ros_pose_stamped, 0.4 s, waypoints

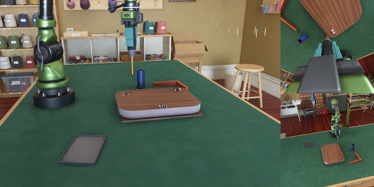R 333 -46 246, 0 0 -100, -46 -89 -1, 32. Camera 200 -1078 375, 15 94 -32, 99 -16 -1
pose: {position: {x: 0.3328, y: -0.0462, z: 0.2464}, orientation: {x: -0.972, y: 0.234, z: -0.002, w: 0.002}}
gripper: {position: 0.0320}

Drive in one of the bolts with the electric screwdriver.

pose: {position: {x: 0.3201, y: -0.0772, z: 0.2206}, orientation: {x: -0.991, y: 0.133, z: 0.000, w: 0.001}}
gripper: {position: 0.0010}
